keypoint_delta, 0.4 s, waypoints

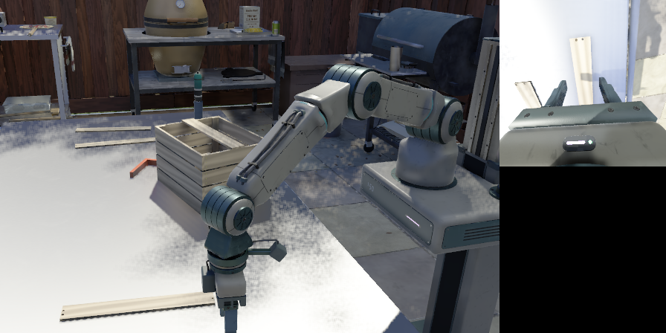R -27 597 726, 1 100 -1, 17 -1 -99, 62. Base. Camera 662, 1 37 93, 100 -2 0

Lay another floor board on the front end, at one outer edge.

R495535497502500501501500501
